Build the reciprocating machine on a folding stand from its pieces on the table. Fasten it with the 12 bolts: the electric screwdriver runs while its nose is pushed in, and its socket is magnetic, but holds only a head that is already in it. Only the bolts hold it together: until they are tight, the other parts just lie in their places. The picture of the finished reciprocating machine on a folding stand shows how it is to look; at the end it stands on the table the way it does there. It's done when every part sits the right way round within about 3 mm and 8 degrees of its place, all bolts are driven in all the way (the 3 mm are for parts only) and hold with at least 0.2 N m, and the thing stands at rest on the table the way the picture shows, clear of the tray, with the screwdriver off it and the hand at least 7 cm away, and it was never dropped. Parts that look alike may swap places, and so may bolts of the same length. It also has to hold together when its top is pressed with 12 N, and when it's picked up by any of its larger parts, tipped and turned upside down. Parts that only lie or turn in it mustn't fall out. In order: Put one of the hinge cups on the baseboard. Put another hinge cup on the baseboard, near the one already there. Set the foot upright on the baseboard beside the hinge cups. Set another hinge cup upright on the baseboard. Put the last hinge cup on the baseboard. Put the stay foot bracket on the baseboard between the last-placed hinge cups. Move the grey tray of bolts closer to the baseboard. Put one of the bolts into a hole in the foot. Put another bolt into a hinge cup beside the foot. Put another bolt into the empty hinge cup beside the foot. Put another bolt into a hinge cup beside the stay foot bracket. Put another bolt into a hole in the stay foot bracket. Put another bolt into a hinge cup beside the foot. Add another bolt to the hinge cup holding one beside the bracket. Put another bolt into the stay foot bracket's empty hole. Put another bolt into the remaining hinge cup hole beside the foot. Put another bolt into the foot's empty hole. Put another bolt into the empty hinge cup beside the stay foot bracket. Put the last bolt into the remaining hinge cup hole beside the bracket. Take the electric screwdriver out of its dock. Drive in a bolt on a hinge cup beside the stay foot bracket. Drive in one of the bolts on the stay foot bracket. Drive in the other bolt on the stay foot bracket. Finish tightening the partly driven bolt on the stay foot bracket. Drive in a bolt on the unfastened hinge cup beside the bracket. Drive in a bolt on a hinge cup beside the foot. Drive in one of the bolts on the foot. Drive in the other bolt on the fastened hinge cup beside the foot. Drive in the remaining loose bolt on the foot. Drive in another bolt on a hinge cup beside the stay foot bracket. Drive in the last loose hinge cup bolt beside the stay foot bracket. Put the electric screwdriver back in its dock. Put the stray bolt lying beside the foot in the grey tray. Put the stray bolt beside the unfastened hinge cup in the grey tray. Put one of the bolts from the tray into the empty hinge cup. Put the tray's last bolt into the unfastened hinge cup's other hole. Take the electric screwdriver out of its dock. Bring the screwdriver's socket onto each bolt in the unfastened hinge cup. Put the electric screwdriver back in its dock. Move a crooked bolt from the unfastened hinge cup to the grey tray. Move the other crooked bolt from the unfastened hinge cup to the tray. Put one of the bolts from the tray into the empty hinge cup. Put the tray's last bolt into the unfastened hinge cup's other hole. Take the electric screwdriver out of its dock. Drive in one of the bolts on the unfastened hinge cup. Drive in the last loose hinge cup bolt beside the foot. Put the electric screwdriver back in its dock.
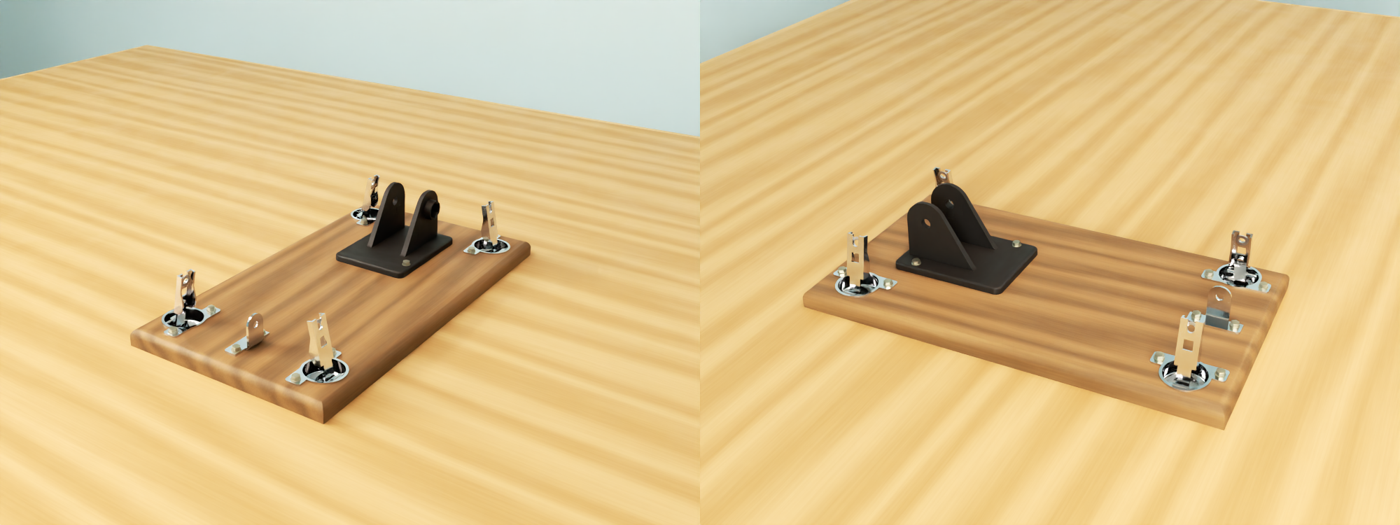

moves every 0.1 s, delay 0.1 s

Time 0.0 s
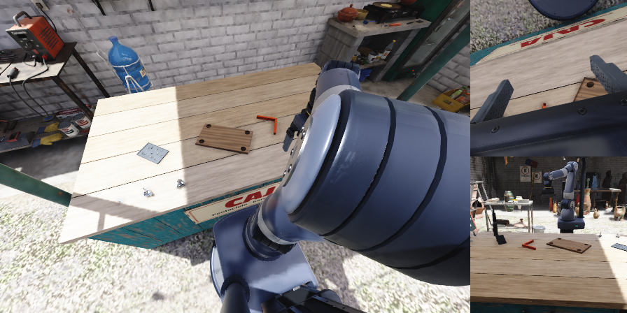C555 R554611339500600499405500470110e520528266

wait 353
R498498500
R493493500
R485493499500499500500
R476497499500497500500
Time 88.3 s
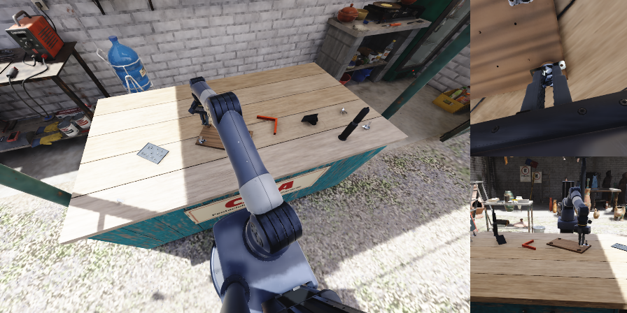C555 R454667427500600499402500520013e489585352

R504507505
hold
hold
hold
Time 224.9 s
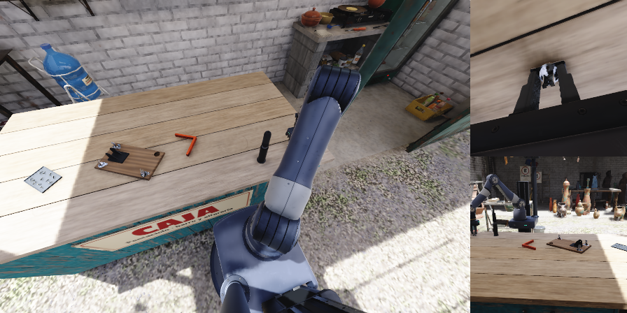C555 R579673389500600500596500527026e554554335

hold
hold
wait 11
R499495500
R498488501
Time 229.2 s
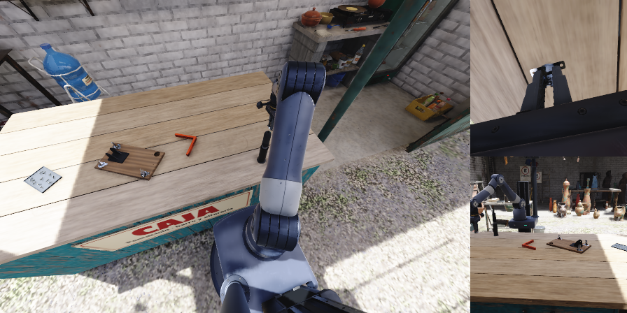C555 R548657410500600500463500593013e537553339

R491498505500482500500
R492498506500482500500
R492499506500482500500
R491499506500482500500
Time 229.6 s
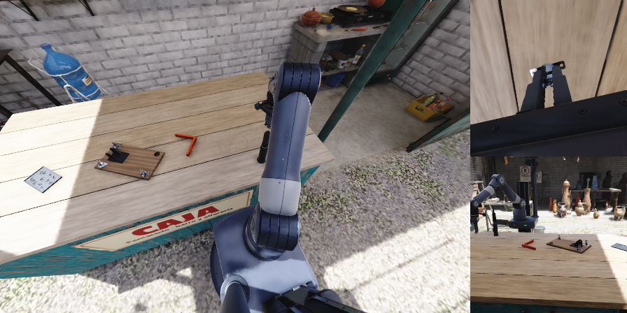C555 R544656413500600500439500579013e535554340

R491499506500482500500
R492499505500482500500
R492499505500483500500
R492498506500482500500
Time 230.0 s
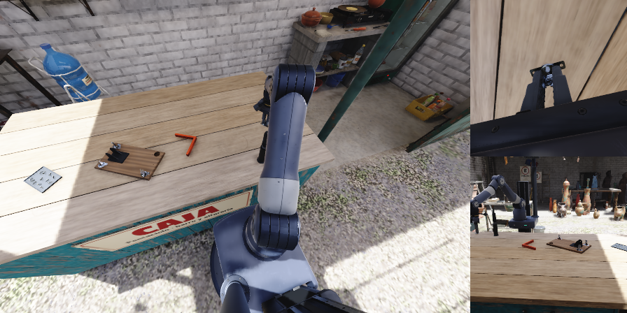C555 R541656416500600500420500560013e533556342

R492499505500483500500
R493499505500484500500
R494499504500487500500
R495499503501489500500
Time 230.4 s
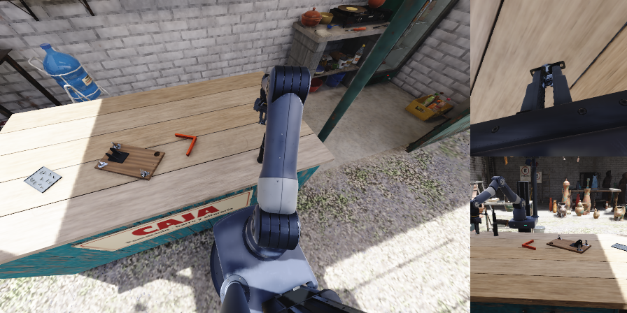C555 R537656418500600500407500537013e532557344

R496500502501491500500
R497499501500494500500
R498499501500497500500
R500499500500499500500
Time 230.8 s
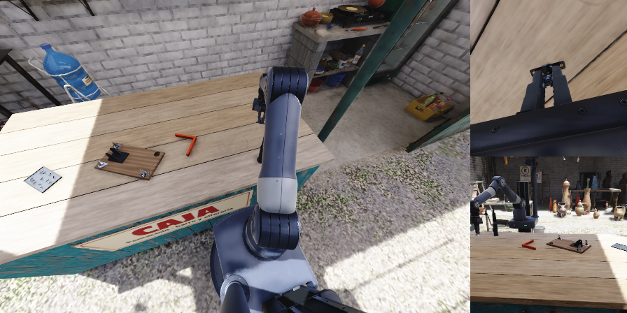C555 R535656420500600500403500524013e531558344

hold
hold
hold
B500501500
B500506500
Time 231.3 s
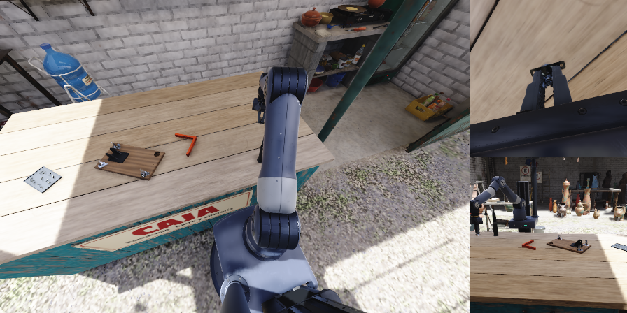C555 R535656420500600500403500523013e531558344

B500513500
B500521500
B500528500
B500535499
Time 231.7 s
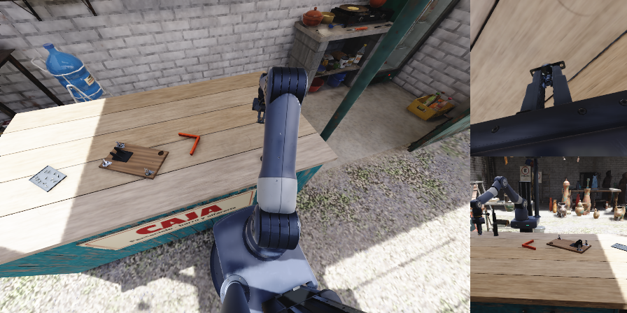C555 R538655422500600500402500522013e535558347

R499499499 B500541499
B500547500
B501552500
B501556500
